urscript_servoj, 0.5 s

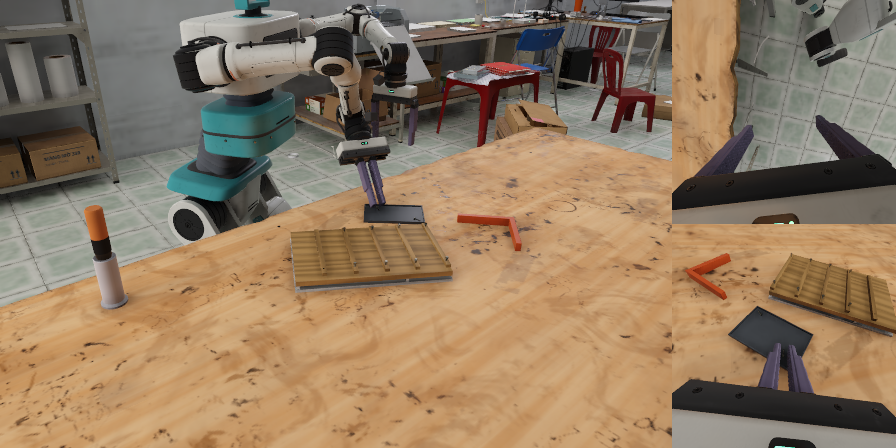R joints 100 -7 -128 101 -104 92 160, 437 -98 24, 45 -55 -71, -78 -63 0, 13. L joints 106 68 -115 122 -91 78 -50, 376 299 62, 0 1 -100, -97 23 0, 116. Torso joints 291. Base. Camera 751 -1279 580, -30 84 -45, 94 34 0
servoj([1.7490, -0.1179, -2.2262, 1.7619, -1.8173, 1.6043, 2.7942]) # right
rq_move(229) # right
servoj([1.8441, 1.1784, -2.0094, 2.1274, -1.5864, 1.3613, -0.8779]) # left
rq_move(24) # left
set_torso([0.291])
set_base([0.000, 0.000, 0.0000])

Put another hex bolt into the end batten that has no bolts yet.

servoj([1.7396, -0.1211, -2.2359, 1.7602, -1.8301, 1.5968, 2.7960]) # right
rq_move(255) # right
servoj([1.8438, 1.1777, -2.0094, 2.1265, -1.5861, 1.3612, -0.8782]) # left
set_base([0.000, 0.000, -0.0002])
